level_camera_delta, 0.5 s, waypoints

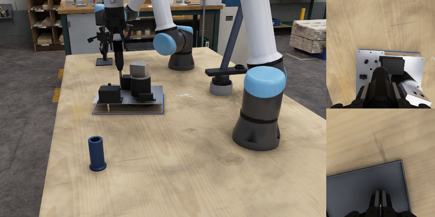R -352 481 1820, 0 100 0, 8 0 100, 2. L -183 280 1236, 4 100 1, 100 -4 6, 34. Camera 510, 0 41 91, 100 0 0

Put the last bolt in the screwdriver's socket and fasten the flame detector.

R500502500500500500498 L501505500500500500490
